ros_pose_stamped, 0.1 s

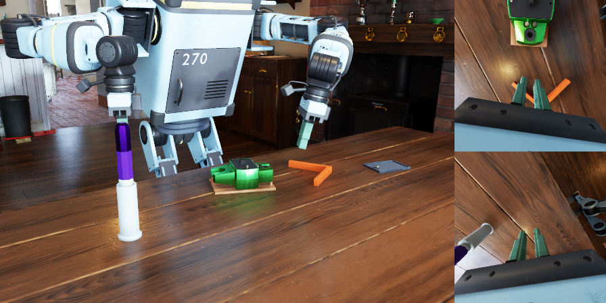R 417 -429 153, 0 0 -100, -90 43 0, 17. L 542 26 109, -12 -19 -97, -83 56 -1, 15. Base. Camera 1346 -773 405, -79 54 -28, 57 82 0
right_pose: {position: {x: 0.4174, y: -0.4292, z: 0.1528}, orientation: {x: -0.534, y: 0.845, z: 0.001, w: 0.001}}
right_gripper: {position: 0.0168}
left_pose: {position: {x: 0.5423, y: 0.0265, z: 0.1088}, orientation: {x: 0.467, y: -0.877, z: 0.057, w: 0.099}}
left_gripper: {position: 0.0153}
base: {forward: 0.0000, left: 0.0000, turn_left: 0.000}

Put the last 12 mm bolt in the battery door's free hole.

right_pose: {position: {x: 0.4174, y: -0.4292, z: 0.1531}, orientation: {x: -0.534, y: 0.845, z: 0.001, w: 0.001}}
left_pose: {position: {x: 0.5449, y: 0.0515, z: 0.1048}, orientation: {x: 0.358, y: -0.930, z: 0.030, w: 0.078}}
base: {forward: 0.0000, left: -0.0002, turn_left: 0.000}
